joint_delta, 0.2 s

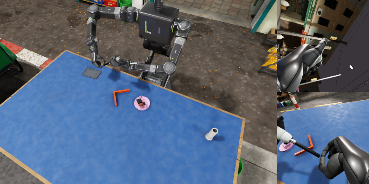R joints 92 77 -103 107 117 -27 27, 479 -254 149, -8 75 -66, 99 1 -11, 0, tips 18 38 106, 19 51 108, 7 44 68, -10 41 61, -21 40 55. L joints 60 5 -86 84 90 65 81, 486 -135 333, 0 -48 87, -100 -6 -3, 0, tips 66 -95 79, 21 -46 85, 5 -38 78, -11 -35 74, -29 -45 74. Torso joints 249. Base. Camera 1176 413 1065, -52 -27 -81, -45 89 -1

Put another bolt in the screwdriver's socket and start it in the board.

R500500500500500500499500t500501499i500499500m500500501r500500501l501500501 L501506503511503497495500t498500501i500500495m500499495r500499496l500500499 B500500500
